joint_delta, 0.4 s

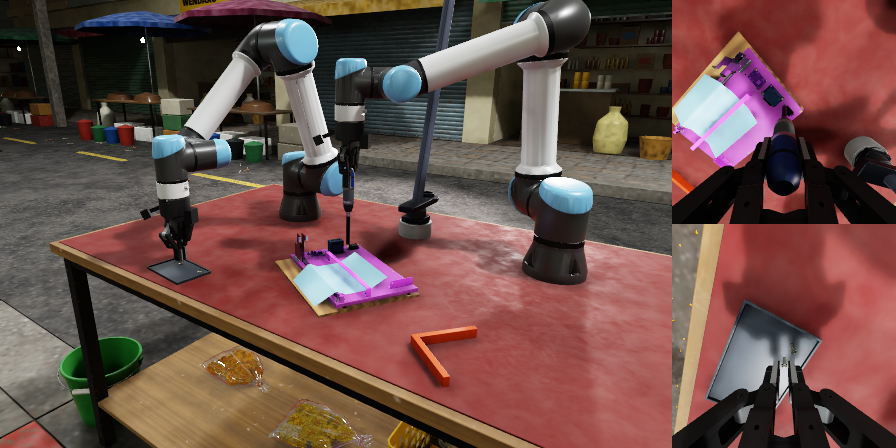R joints -11 19 117 136 90 57, 588 -385 40, 0 0 -100, -93 -37 0, 10. L joints 52 6 103 110 90 -20, 276 -68 220, 1 0 -100, -95 -31 -1, 29. Camera 1262 600 482, -77 -55 -31, -58 81 0

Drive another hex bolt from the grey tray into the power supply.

R500510504514500500501 L500501505506500500471
